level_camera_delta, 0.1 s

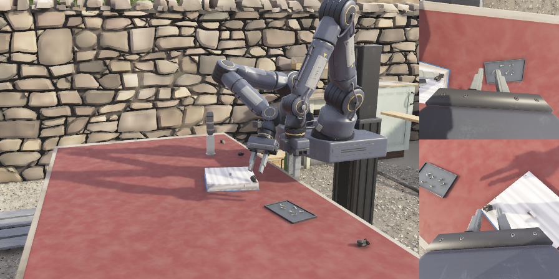R 165 460 1418, -33 79 -52, -85 0 53, 32. L 272 419 1256, 0 100 1, 29 1 -96, 26. Base. Camera 531, 0 24 97, 100 2 0

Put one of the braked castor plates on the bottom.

R500489501 L500500500500500500500 B500500500
